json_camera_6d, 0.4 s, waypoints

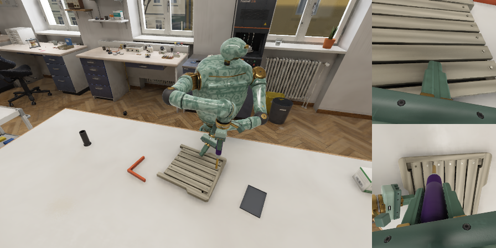R 169 105 885, 1 81 58, -31 55 -77, 30. L 95 184 1082, -57 81 -16, -73 -40 56, 0. Base. Camera 823, 0 -81 -58
{"right": {"position": [0.169, 0.105, 0.885], "rotation": [0.950, 0.176, -0.257, -0.311, 0.555, -0.772], "gripper": 0.030}, "left": {"position": [0.095, 0.184, 1.082], "rotation": [-0.385, -0.435, -0.814, -0.729, -0.398, 0.557], "gripper": 0.000}, "base": [0.000, 0.000, 0.000]}

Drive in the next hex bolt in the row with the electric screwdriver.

{"right": {"position": [0.175, 0.101, 0.892], "rotation": [0.950, 0.176, -0.257, -0.311, 0.557, -0.770], "gripper": 0.020}, "left": {"position": [0.096, 0.189, 1.086], "rotation": [-0.394, -0.423, -0.816, -0.729, -0.397, 0.558], "gripper": 0.000}, "base": [0.000, 0.000, 0.000]}
